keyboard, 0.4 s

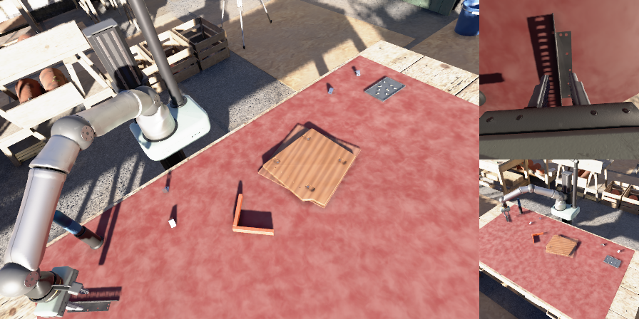R -573 761 156, 0 100 -1, 1 -1 -100, 30. Base. Camera 808, -11 77 62, 99 15 0

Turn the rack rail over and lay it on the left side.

> d1 f2
